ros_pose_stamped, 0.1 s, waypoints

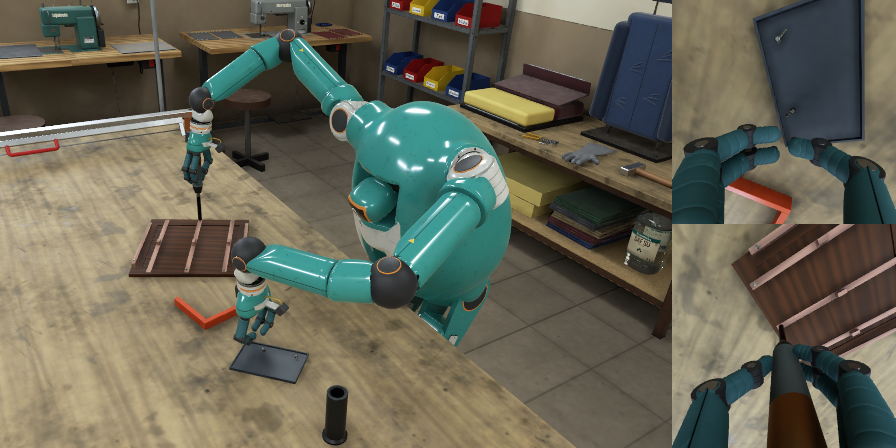R 379 -543 156, 10 -4 -99, 82 57 6, 19, tips 0 -18 143, 12 17 145, -12 19 145. L 486 60 34, -11 -13 -99, 88 45 -16, 7, tips 0 13 129, 12 -12 131, -12 -11 131. Base. Camera 951 1044 890, -49 -73 -47, -84 54 5
right_pose: {position: {x: 0.3787, y: -0.5428, z: 0.1559}, orientation: {x: 0.465, y: 0.884, z: 0.003, w: 0.053}}
right_gripper: {position: 0.0194}
right_thumb: {thumb_x: 0.0000, thumb_y: -0.0185, thumb_z: 0.1433}
right_index: {index_x: 0.0115, index_y: 0.0171, index_z: 0.1454}
right_middle: {middle_x: -0.0115, middle_y: 0.0189, middle_z: 0.1453}
left_pose: {position: {x: 0.4862, y: 0.0595, z: 0.0339}, orientation: {x: -0.518, y: -0.851, z: 0.084, w: 0.013}}
left_gripper: {position: 0.0070}
left_thumb: {thumb_x: 0.0000, thumb_y: 0.0126, thumb_z: 0.1293}
left_index: {index_x: 0.0115, index_y: -0.0116, index_z: 0.1307}
left_middle: {middle_x: -0.0115, middle_y: -0.0115, middle_z: 0.1309}
base: {forward: 0.0000, left: 0.0000, turn_left: 0.000}

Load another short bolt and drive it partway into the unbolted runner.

right_pose: {position: {x: 0.3788, y: -0.5433, z: 0.1553}, orientation: {x: 0.460, y: 0.886, z: 0.006, w: 0.052}}
right_gripper: {position: 0.0045}
right_thumb: {thumb_x: 0.0000, thumb_y: 0.0076, thumb_z: 0.1303}
right_index: {index_x: 0.0115, index_y: -0.0044, index_z: 0.1363}
right_middle: {middle_x: -0.0115, middle_y: -0.0031, middle_z: 0.1360}
left_pose: {position: {x: 0.4871, y: 0.0594, z: 0.0339}, orientation: {x: -0.521, y: -0.849, z: 0.086, w: 0.012}}
left_gripper: {position: 0.0068}
left_thumb: {thumb_x: 0.0000, thumb_y: 0.0128, thumb_z: 0.1294}
left_index: {index_x: 0.0115, index_y: -0.0117, index_z: 0.1306}
left_middle: {middle_x: -0.0115, middle_y: -0.0109, middle_z: 0.1308}
base: {forward: -0.0001, left: 0.0002, turn_left: 0.000}
